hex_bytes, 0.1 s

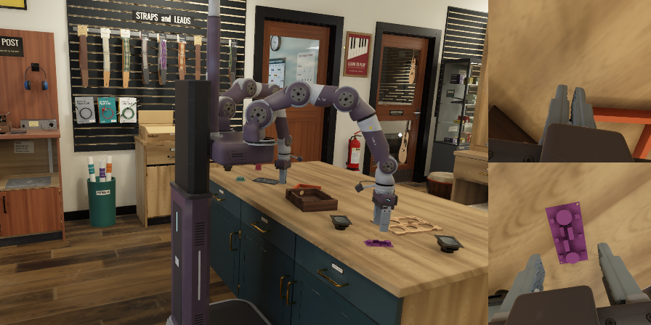R 510 477 1347, 0 100 0, -2 0 -100, 64. L 225 497 2047, 1 100 0, 50 -1 87, 8. Base. Camera 554, 1 19 98, 100 -3 0

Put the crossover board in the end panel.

80480389380080080052A800800800800800800E80800800800
